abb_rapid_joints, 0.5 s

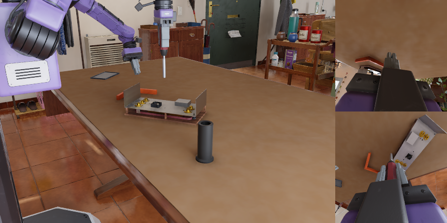R joints 150 -11 19 80 23 -81 58, 532 -58 1001, 0 0 -100, -22 -98 0, 28. L joints 122 33 10 72 25 -69 85, 574 316 815, 1 -53 -85, 100 2 0, 2. Torso joints 662. Base. Camera -7 -1072 1155, 45 82 -35, 88 -48 -2
T_ROB_R: MoveAbsJ [150.1,-11.2,19.4,80.2,22.5,-80.7,58.3], vmax, fine, tool0;
T_ROB_R: g_MoveTo 28.3;
T_ROB_L: MoveAbsJ [121.5,33.0,9.5,72.5,24.7,-68.8,85.0], vmax, fine, tool0;
T_ROB_L: g_MoveTo 1.7;
Set_torso [661.7];
Set_base [0.0,0.0,0.0];

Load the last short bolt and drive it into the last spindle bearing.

T_ROB_R: MoveAbsJ [150.1,-11.2,19.4,80.1,22.6,-80.9,58.4], vmax, fine, tool0;
T_ROB_R: g_MoveTo 0.0;
T_ROB_L: MoveAbsJ [112.7,30.1,24.0,71.9,34.7,-70.8,82.3], vmax, fine, tool0;
T_ROB_L: g_MoveTo 0.0;
